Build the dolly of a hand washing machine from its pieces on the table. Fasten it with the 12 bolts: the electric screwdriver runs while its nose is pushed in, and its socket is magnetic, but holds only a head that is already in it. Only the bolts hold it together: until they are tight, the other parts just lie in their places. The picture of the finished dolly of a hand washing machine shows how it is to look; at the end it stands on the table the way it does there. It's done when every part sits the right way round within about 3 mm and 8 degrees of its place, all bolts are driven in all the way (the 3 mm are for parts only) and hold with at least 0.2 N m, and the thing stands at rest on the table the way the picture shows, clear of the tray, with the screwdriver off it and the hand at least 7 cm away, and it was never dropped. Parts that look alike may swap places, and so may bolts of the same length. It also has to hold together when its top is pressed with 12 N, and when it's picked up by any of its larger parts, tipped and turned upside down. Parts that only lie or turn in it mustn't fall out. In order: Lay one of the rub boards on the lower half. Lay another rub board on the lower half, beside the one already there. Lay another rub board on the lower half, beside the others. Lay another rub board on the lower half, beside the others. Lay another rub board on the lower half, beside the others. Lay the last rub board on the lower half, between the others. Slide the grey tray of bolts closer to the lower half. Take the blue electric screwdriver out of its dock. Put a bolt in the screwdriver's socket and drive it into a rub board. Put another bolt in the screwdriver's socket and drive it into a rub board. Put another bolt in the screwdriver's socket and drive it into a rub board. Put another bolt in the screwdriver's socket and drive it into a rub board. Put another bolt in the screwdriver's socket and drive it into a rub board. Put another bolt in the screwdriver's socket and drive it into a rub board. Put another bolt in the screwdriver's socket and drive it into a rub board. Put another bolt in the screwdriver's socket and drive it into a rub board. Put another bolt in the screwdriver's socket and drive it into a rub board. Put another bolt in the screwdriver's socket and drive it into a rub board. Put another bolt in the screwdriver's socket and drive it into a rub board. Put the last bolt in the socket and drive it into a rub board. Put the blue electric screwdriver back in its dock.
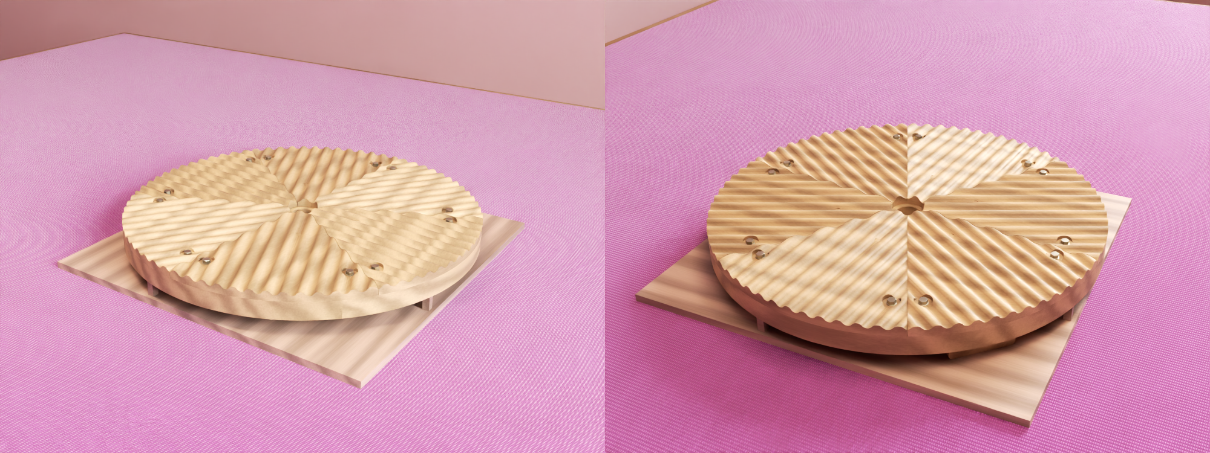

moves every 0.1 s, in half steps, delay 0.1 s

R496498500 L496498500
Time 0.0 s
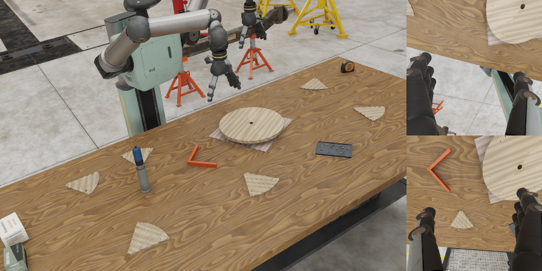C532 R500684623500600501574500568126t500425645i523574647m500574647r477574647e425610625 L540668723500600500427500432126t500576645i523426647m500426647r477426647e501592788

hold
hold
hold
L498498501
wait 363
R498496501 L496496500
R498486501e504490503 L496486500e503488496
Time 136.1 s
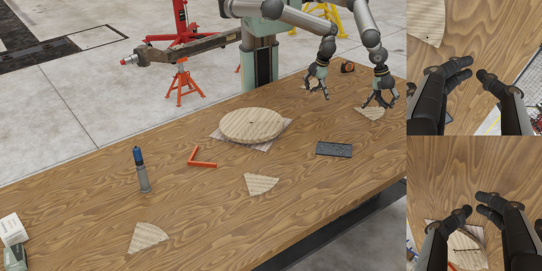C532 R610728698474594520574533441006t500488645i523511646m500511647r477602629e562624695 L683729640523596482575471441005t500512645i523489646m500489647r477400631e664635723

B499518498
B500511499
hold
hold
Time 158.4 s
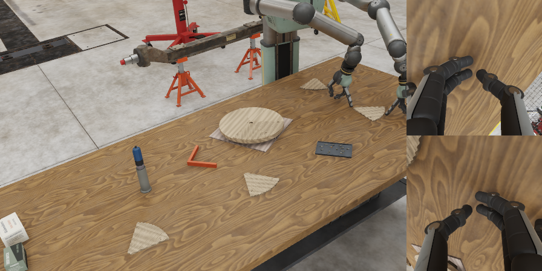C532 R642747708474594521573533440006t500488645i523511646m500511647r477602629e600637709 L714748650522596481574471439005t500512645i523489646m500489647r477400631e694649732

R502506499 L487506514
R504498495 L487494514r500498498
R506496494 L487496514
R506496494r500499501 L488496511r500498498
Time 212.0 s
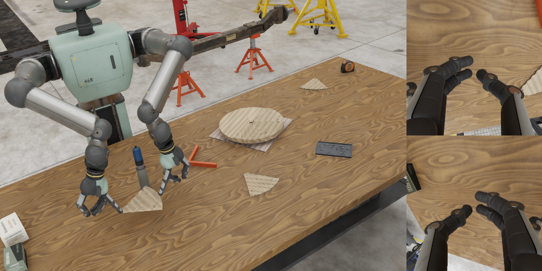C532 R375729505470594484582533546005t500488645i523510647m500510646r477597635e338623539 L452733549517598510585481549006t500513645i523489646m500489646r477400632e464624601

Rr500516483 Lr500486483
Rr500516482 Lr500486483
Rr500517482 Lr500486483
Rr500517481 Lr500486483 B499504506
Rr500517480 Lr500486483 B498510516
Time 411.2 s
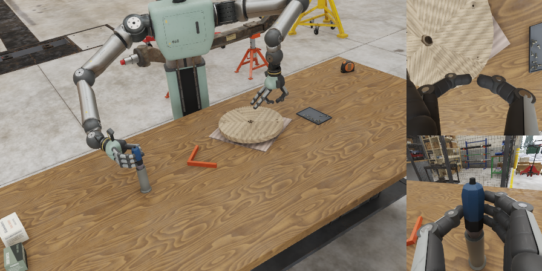C532 R410715564582505442442500418025t500477645i523521647m500520646r477519646e340675677 L559724661500600500598500520007t500513629i523398629m500489631r477397629e596627719

R501452502
R501436502
R502426504i500481494
R500420504m500481493
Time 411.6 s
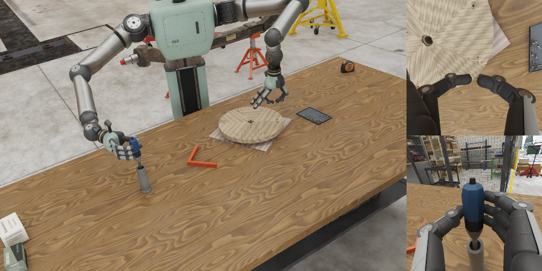C532 R410704564582505442442500418025t500477645i523521647m500520646r477519646e337671678 L559724661500600500598500520007t500513629i523398629m500489631r477397629e596627719

R500418504
R502422504
R501430502
R501444502
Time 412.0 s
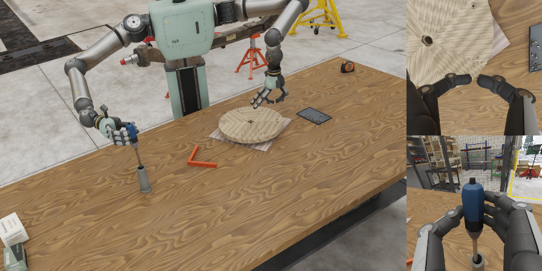C532 R410687564582505442442500418025t500477645i523521647m500520646r477519646e332664680 L559724661500600500598500520007t500513629i523398629m500489631r477397629e596627719

R500466504
hold
R499494503
hold
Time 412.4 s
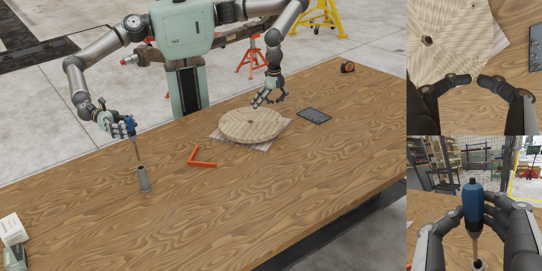C532 R410681564582505443442500418025t500477645i523521647m500520646r477519646e331661681 L559724661500600500598500520007t500513629i523398629m500489631r477397629e596627719

hold
hold
Rt500532485
hold
hold
hold
hold
hold
hold
hold
hold
Ri500481493
hold
hold
hold
hold
hold
hold
hold
hold
hold
hold
hold
hold
hold
hold
hold
hold
Rt500531485
hold
hold
hold
Rr500481492
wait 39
Rt500531486
hold
hold
hold
hold
R506496506500502500500 L500498500500498500500
R517496514501502497500 L500500496500494500500
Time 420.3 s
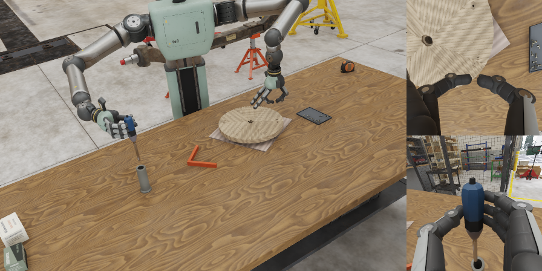C532 R410681564582505442442500418025t500477645i523521647m500520646r477519646e331661681 L559724661500600500598500520007t500513629i523398629m500489631r477397629e596627719

R531498528503502494500 L501502490497488499500
R547504540507506492500m500481492 L501504486497482499500
R560504552506506490500e495506512 L503506480497476499500
R570502557507506487500 L502508474496470500500
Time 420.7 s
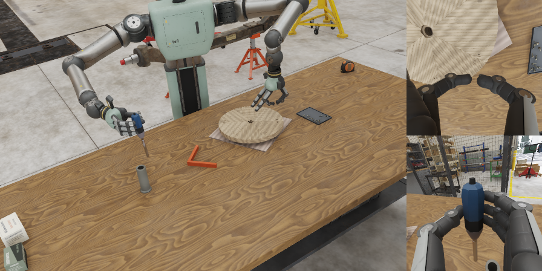C532 R418682570580503440440505420025t500477645i523521647m500520646r477519646e330662683 L559725658501600499595500530007t500513629i523398629m500489631r477397629e595628717

R576504561507506485500 L501508468496464500500
R579504562507506485500 L501510465496460500500
R577504563507508485500 L502512462493458499500
R579504566507506485500e515532494 L500510459493458499500
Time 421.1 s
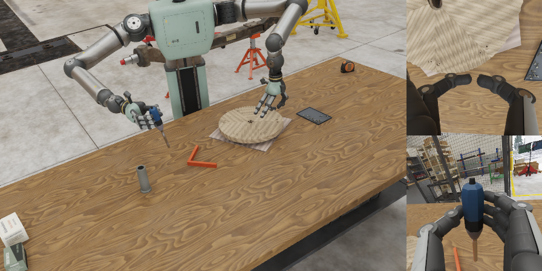C532 R435683583577498436437517424025t500477645i523521647m500520646r477519646e330665685 L559727650501600496583501556007t500513629i523398629m500489631r477397629e593629713

R576504563507506487500 L499510462494458501500
R577504563506506485500 L501510461494456501500
R578506564507506485500 L501510461494456501500e482506471
R581506565507506485500e543560488 L499510462492458502500
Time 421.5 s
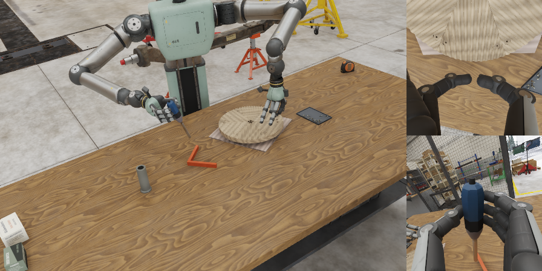C532 R451685596573494432436528429025t500477645i523521647m500520646r477519646e334673684 L560730641503600493561504579007t500513629i523398629m500489631r477397629e590632707

R578504564507506483500 L500508463492460502500
R577502563507504483500 L501508468494462501500
R572506561506504485500 L499508473495468503500
R564504554504504486500 L499506478496476502500
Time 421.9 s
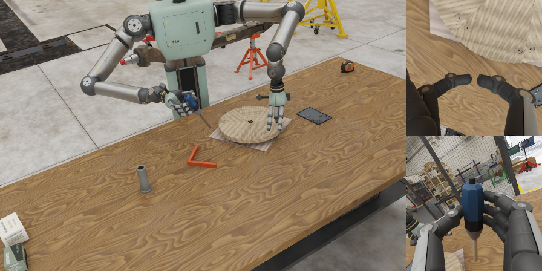C532 R468686609569489429437539433025t500477645i523521647m500520646r477519646e344688683 L560732632504599489534509593007t500513629i523398629m500489631r477397629e587633702

R554502545503504489500e558552502 L500504484496482502500
R538500532502504492500 L500500488496486500500
R522500520502502495500 L501500493497492499500
hold
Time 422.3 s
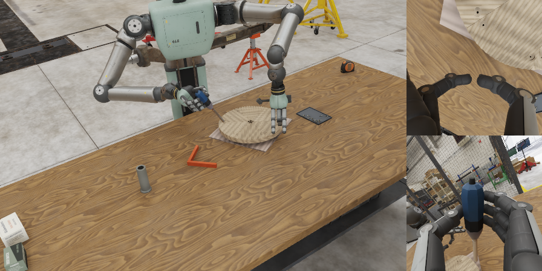C532 R479687617566486426438545436025t500477645i523521647m500520646r477519646e356699684 L560733629505599488522511597007t500513629i523398629m500489631r477397629e585635700

hold
L497496504500500500500
hold
B499501500
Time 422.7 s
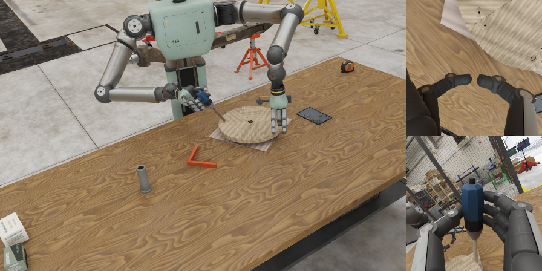C532 R479688618566486426438546436025t500477645i523521647m500520646r477519646e357701685 L560733629505599488521511597007t500513629i523398629m500489631r477397629e585635699

B497507501
B492518503
B486530505
L508500507 B481540507
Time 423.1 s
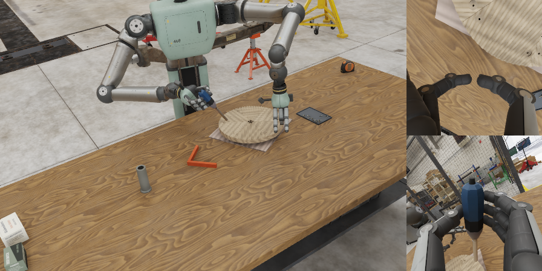C532 R483688620566486426439546436025t500477645i523521647m500520646r477519646e361701687 L564733632505599488521510597007t500513629i523398629m500489631r477397629e589635702

B477548509
B474553509
B473557510
B474555510
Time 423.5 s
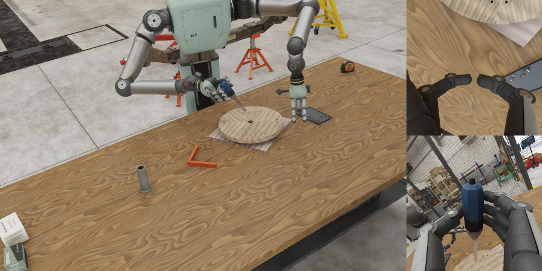C532 R507688637568486428440546434025t500477645i523521647m500520646r477519646e380701698 L588734650505599488518511598007t500513629i523398629m500489631r477397629e608635719

B475551509
B477546508
B482538507
B487528505
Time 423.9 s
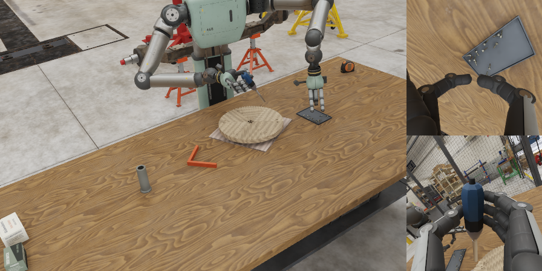C532 R530687653570486430442545433025t500477645i523521647m500520646r477519646e402701711 L610734669505599488516511598007t500513629i523398629m500489631r477397629e629635739

B492517503
hold
hold
hold
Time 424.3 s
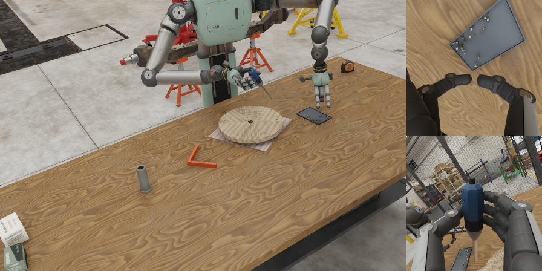C532 R536688657571486431442546432025t500477645i523521647m500520646r477519646e409700716 L616734673505599488515511598007t500513629i523398629m500489631r477397629e636635745

hold
hold
hold
hold
